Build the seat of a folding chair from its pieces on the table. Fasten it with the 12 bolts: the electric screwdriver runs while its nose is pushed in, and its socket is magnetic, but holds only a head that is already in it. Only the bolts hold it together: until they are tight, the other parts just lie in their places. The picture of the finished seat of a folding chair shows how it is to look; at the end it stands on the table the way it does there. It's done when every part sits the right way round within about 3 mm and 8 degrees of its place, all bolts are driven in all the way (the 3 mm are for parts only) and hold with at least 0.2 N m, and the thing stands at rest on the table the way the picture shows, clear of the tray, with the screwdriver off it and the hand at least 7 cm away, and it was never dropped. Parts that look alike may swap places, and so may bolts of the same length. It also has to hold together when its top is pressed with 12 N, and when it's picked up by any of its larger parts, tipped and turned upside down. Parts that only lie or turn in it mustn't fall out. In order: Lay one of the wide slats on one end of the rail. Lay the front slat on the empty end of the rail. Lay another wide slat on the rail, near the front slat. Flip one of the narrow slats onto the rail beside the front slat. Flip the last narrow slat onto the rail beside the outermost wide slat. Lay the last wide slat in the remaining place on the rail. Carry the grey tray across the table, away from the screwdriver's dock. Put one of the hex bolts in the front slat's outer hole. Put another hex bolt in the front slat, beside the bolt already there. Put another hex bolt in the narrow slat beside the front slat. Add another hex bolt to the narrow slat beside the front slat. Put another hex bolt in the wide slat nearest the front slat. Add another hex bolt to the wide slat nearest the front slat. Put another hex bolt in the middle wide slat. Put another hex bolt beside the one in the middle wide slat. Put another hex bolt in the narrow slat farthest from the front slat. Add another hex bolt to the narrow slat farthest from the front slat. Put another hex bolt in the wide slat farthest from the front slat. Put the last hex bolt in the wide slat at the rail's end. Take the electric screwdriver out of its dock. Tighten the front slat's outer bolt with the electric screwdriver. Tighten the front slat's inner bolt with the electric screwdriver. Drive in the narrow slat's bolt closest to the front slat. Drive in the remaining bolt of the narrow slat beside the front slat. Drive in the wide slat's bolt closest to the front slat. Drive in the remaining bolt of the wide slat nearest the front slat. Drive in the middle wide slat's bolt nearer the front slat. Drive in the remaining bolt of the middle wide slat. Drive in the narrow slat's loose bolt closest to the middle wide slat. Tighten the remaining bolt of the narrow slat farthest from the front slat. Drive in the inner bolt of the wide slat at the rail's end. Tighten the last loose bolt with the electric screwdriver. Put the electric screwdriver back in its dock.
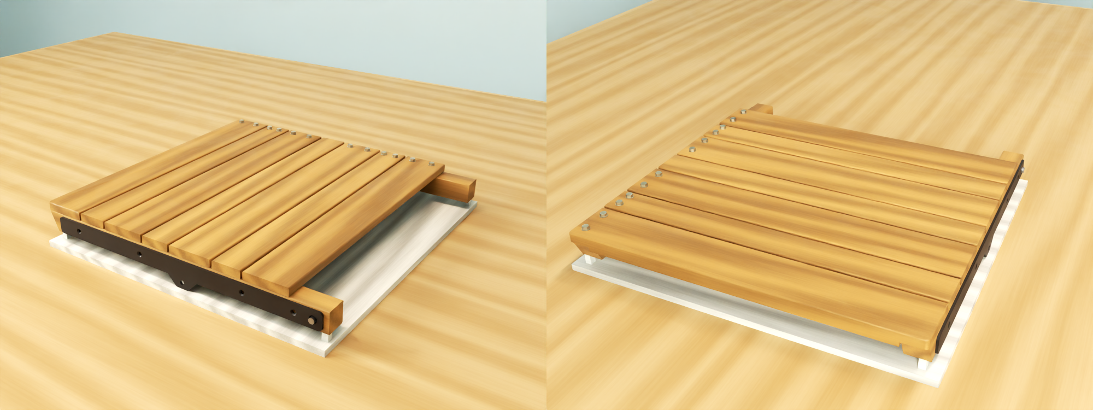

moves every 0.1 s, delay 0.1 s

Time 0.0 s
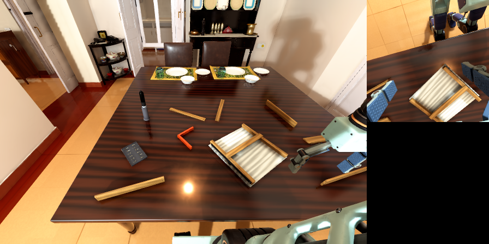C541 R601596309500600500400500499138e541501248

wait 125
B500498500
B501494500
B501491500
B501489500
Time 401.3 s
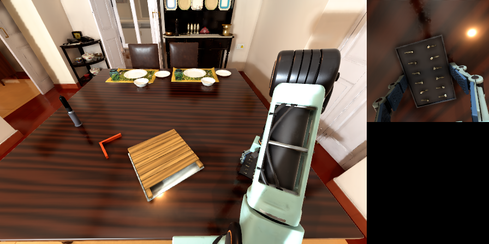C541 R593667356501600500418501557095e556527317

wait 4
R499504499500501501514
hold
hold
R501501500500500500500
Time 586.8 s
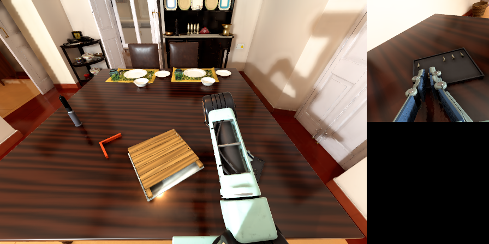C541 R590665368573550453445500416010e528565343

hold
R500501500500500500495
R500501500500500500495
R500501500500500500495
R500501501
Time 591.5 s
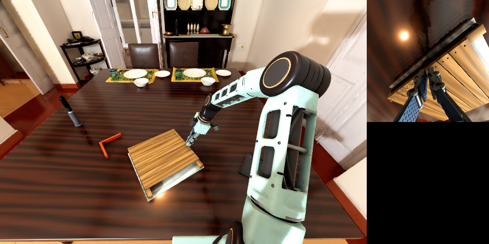C541 R508652384463593499508502400006e557531321

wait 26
R500501500
R500502500
R500503500
hold
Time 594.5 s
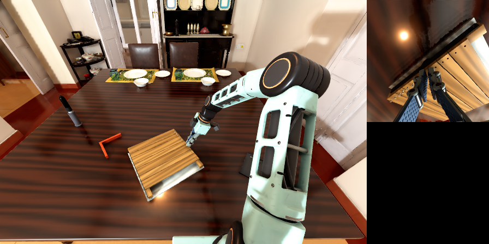C541 R508653384463593499507502400006e557532321

R500502500
hold
R500503501
R499502500
hold
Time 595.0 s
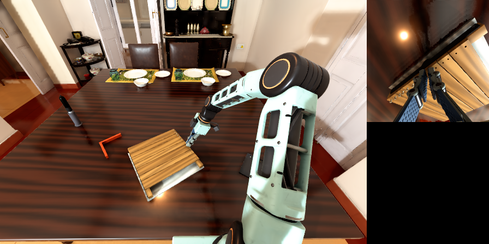C541 R508653384463593499507502400006e557532322

R499501499
R499501498
R500501498
R501501499
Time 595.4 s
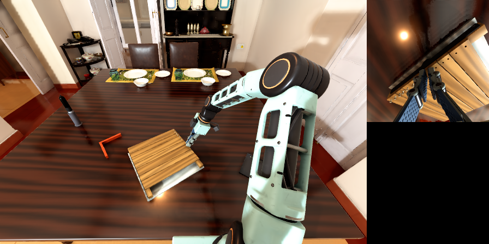C541 R508653384463593499507502400006e557532321

R501501500
R501501500
R501501501
hold
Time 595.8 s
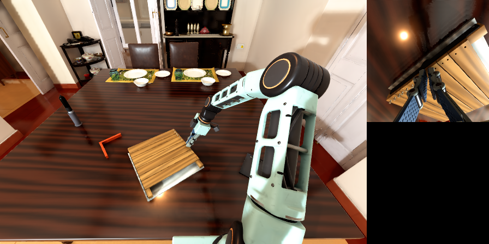C541 R508653384463593499507502400006e557532321

R500501502
hold
R500501500
hold
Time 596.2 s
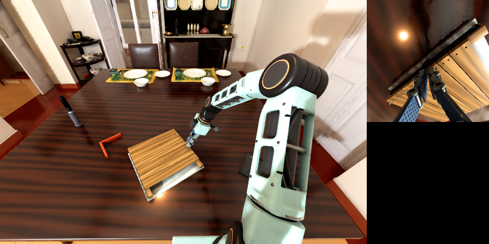C541 R508654384463593499508502400006e557532322

hold
R500500500
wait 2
Re509504500
hold
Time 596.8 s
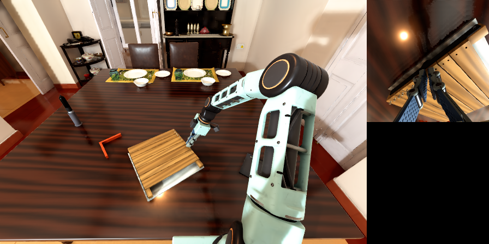C541 R508654384463593499507502400006e559533322

hold
hold
R500500500500500500504
hold
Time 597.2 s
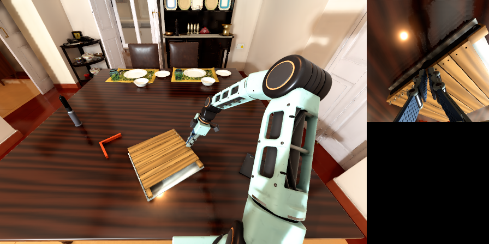C541 R508654384463593499507502400006e560533322

R500495500
R500484499
R500477499
R500478500
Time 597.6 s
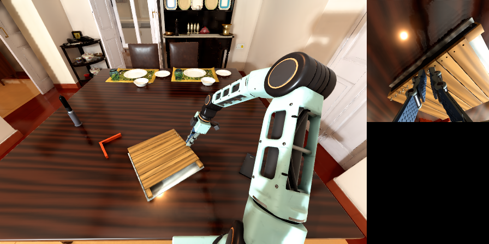C541 R508648384463593499507502400010e559530319

R500484500
hold
hold
R500500500
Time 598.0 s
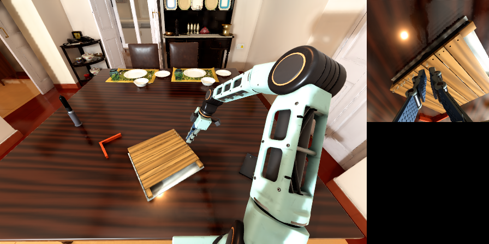C541 R508644384463593499507502400010e559528317

hold
hold
hold
hold
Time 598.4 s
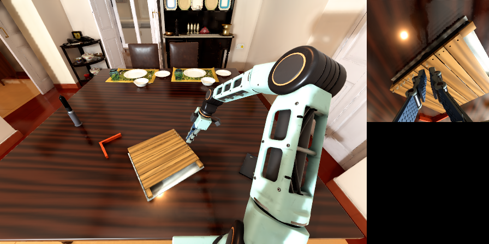C541 R508644384463593499507502400010e559528317

hold
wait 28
R502495500499501499500
R506491499498502497500
R517495496495504492500
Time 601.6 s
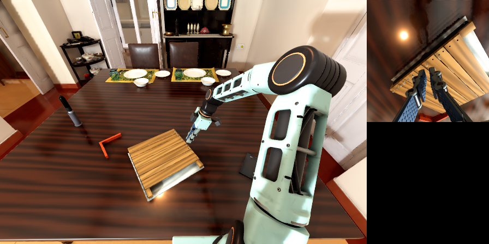C541 R509643384464593499506501400010e558527316

R528502492491506487500
R537507489488508482500
R544509485486510478500
R548509484486511475500
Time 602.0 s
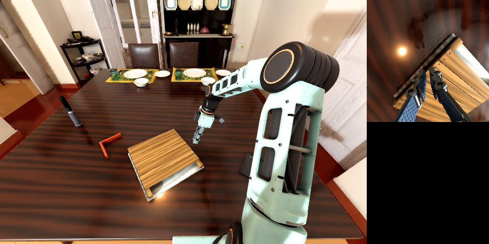C541 R522644380484598488495487401010e550527318

R549509485487512474500
R549508485489512473500
R549508485490511473500
R550508485490510472500
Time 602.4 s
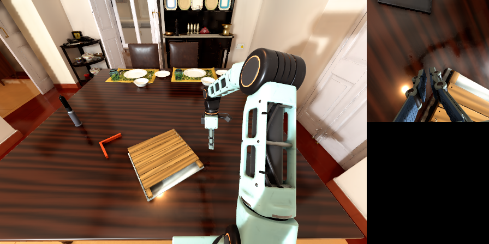C541 R543647373516594470471476407010e542531324

R549510484491510471500
R548509484492509471500
R548508484493509470500
R546508486495507471500
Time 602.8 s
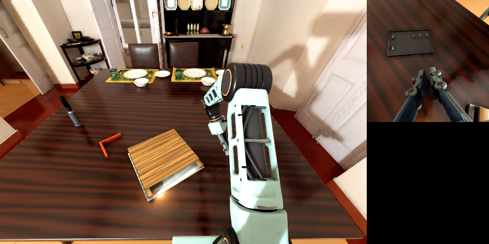C541 R564651367546576455449482416010e534542333

R545509486496506472500
R535513489497504479500
R525518493498502485500
R513519496499501492500
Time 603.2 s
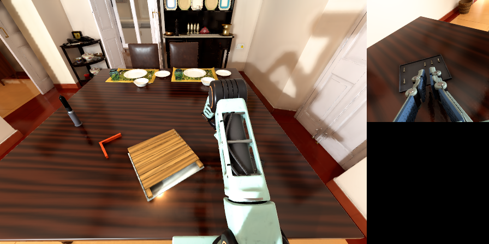C541 R581656362565554446438497422010e530556340

R504517498500500497500
R500510499
R500505500
hold
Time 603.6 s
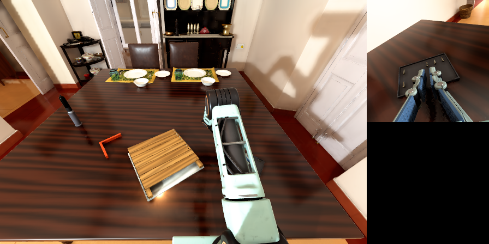C541 R583662361567550446437500422010e529560342

R500500500500500500500
hold
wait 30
R503500497
R510500492
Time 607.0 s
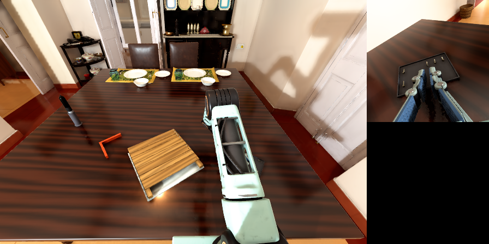C541 R583662361568550446437500422010e529560342

R517500487
R519501485
R517502486
R513502490
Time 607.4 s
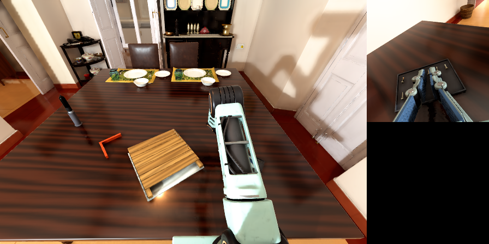C541 R590662355568550446437500422010e532558341

R507503494
R502504498
R501504499
R500503500
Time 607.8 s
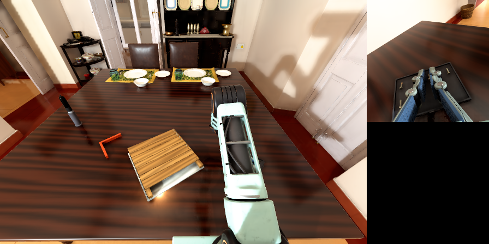C541 R593664353568550446437500422010e533557341

R500503500
R500504501
R500503501
hold
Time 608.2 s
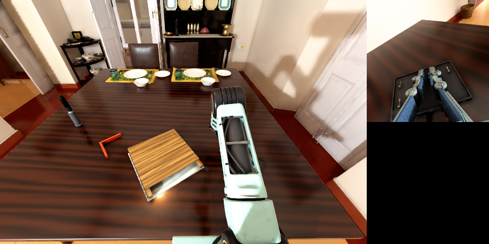C541 R593665353568550446437500422010e533559341

hold
R500501500500500500495
R500501500500500500495
R500501500500500500495
hold
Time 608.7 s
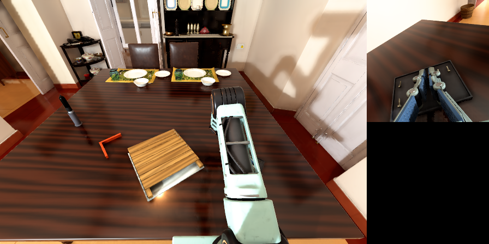C541 R593665353568550446437500422006e533559341

hold
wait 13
R500499500
R500490500
R499479500500500501500
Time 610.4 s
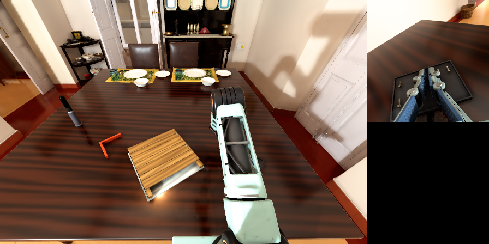C541 R592665353568550446437500422006e533558341

R493473501501499504500
R485474503501499508500
R474481509502497515500
R464489513502495521500
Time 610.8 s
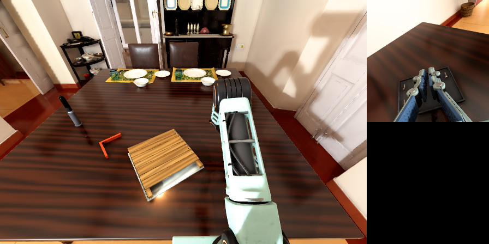C541 R588654355564557448439496421006e534545335

R456494514503494524500
R452497516505493526500
R451497516506493527500
R451497515506492527500
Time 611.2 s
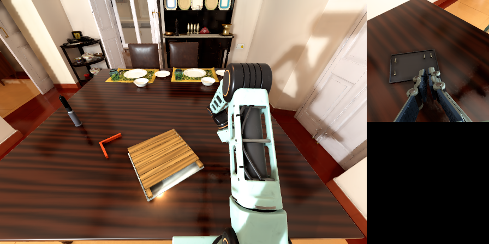C541 R569652361544579458452481414006e539533327

R450498516508491527500
R450498517509490526500
R451497517509490525500
R450497517510490525500
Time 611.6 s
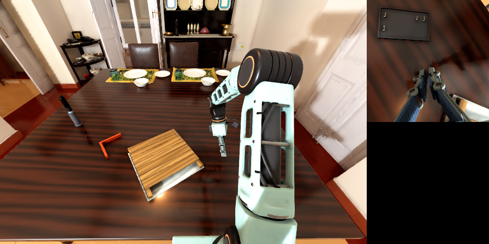C541 R550650367519594470470476407006e544528321

R450497517512490525500
R451497516513489524500
R453496516513490523500
R457496515513491521500
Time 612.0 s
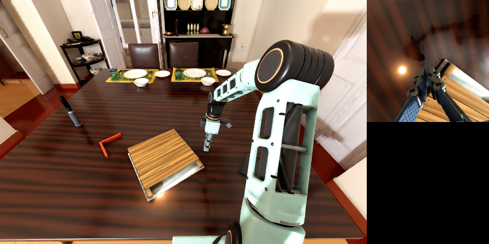C541 R525648374484598489496488401006e554525315

R465500512511493517500
R474504509508495512500
R485510505505497507500
R494513502
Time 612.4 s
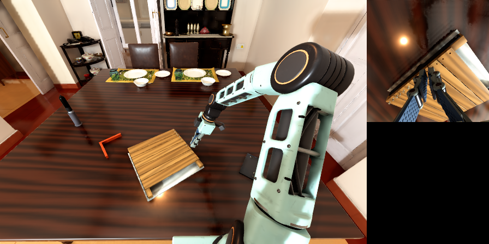C541 R512648379464593500507502400006e560528316

R498510500
R499504500500500501500
R500501500
hold
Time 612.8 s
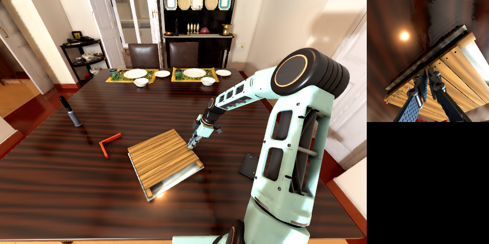C541 R511652379462593500507504400006e561529317

hold
hold
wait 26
R500502500
R500503500
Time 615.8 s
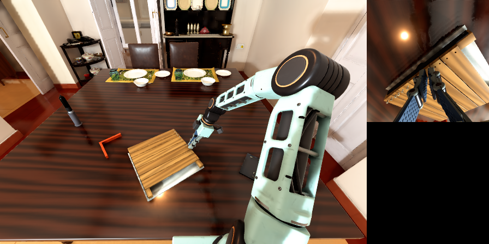C541 R511652379462593500507504400006e561529317

R500503500
R500502500
R500502500
R500502501
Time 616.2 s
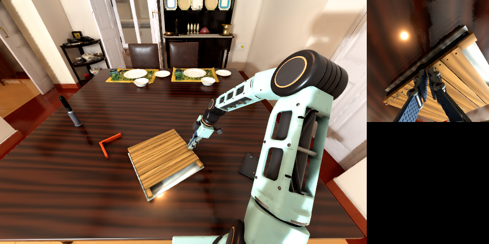C541 R511653379462593500507503400006e561530318

R499501501
R499501500
hold
R499501499
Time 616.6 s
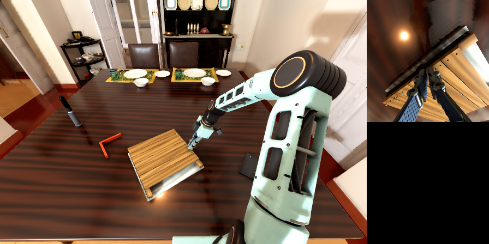C541 R511654379462593500507503400006e561530318

R500501499
R500501499
R501501499
R501501500
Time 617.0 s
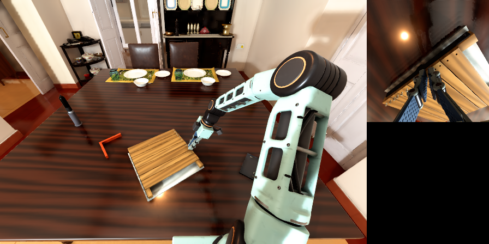C541 R511654379462593501507504400006e561530318

R501501501
R501502501
R500502501
hold
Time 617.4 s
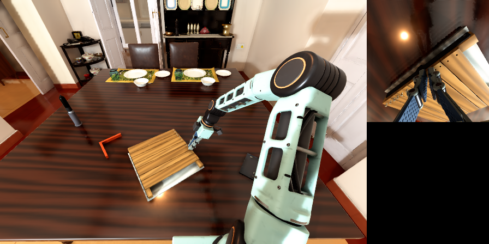C541 R511654379462593500507503400006e562531319

hold
R499501500
hold
hold
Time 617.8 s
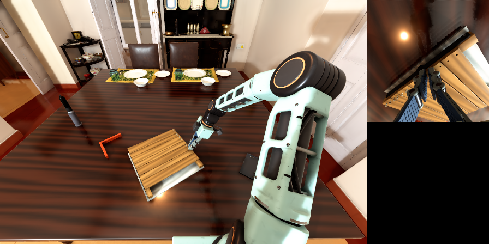C541 R511654379462593500507503400006e561531319

hold
hold
Re510505500
hold
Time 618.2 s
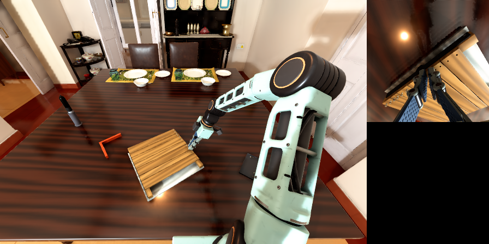C541 R511654379463593500507503400006e563531319

hold
hold
R500501500
hold
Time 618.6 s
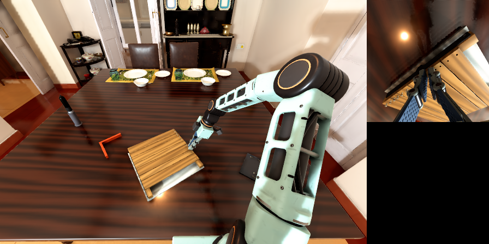C541 R511654379462593500507503400006e564532319

R500500500500500500504
hold
R500497500
R500487500
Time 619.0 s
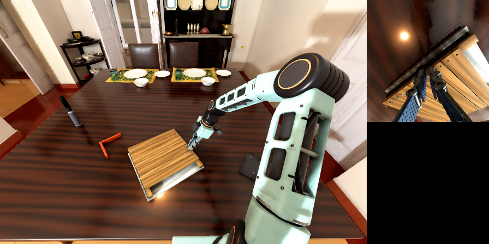C541 R511654379463593500507503400010e564532318

R500477501
R500476500
R500482500
R500491501
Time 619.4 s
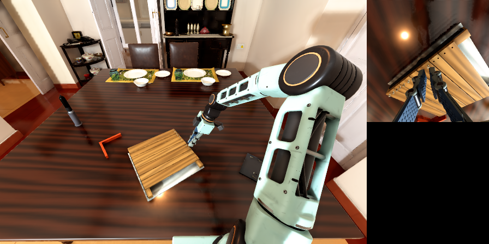C541 R511645379463593501507504400010e563527314

hold
hold
hold
hold
